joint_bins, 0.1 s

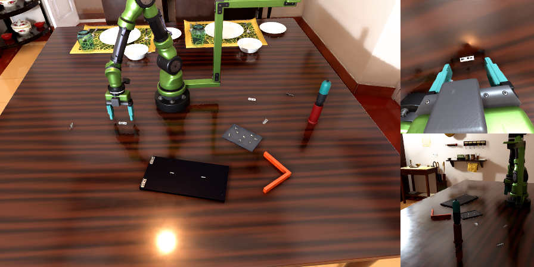R joints 54 11 -12 143 13 28 -81, 129 -226 34, 12 -2 -99, -16 -99 0, 80. Camera 1111 41 865, -71 6 -70, 9 100 0

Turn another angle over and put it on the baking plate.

129 130 129 128 131 126 126 124
